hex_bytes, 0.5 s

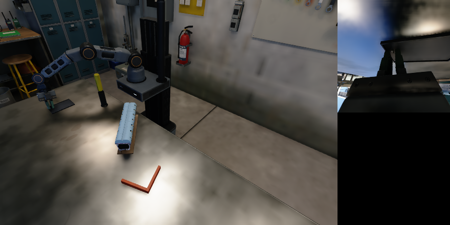R -777 694 926, 13 93 -34, 73 14 67, 11. Base. Camera 1476, 1 62 79, 100 -2 0

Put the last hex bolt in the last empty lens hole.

7F57F97F5800800800FFE800800800
